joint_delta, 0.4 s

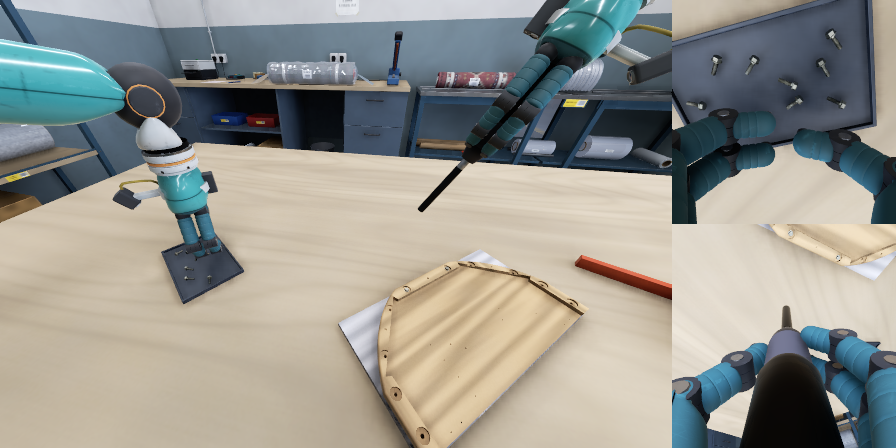R joints 74 48 -51 81 97 -82 -113, 532 -112 214, -1 42 -91, -92 34 17, 19, tips 0 -17 144, 12 19 146, -12 18 146. L joints 52 61 -58 95 72 -79 -100, 449 305 27, 1 0 -100, 79 61 0, 11, tips 0 15 129, 12 -13 131, -12 -13 131. Torso joints 486. Base. Head 12 36. Camera 194 18 298, 79 16 -59, 20 -98 0

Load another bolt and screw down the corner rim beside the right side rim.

R500500500500500499500485t500528485i500474488m500478491 L495497500493497505509497t500498499i500503499m500503499 B500500500 E500500
